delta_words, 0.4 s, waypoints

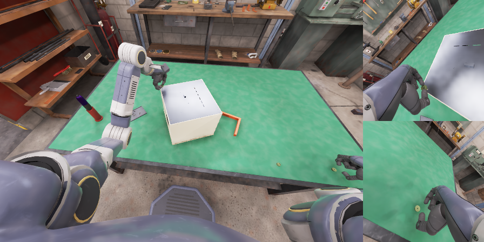R 748 601 144, 0 100 0, 12 0 99, 14, tips 17 27 106, 17 67 108, 6 43 74, -10 40 66, -21 39 59. L -103 408 506, 0 100 0, -38 0 -92, 4, tips 17 -32 107, 18 -59 108, 7 -44 70, -10 -41 62, -21 -40 56. Base. Camera 1381, 0 82 58, 100 0 0

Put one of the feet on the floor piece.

R right 0 close 1t500500500i500501500m500500500r500500500l500500500 L left 1 down 15 away 1 tipaway 0 close 2t500500499i500502499m500500500r500500499l500500500
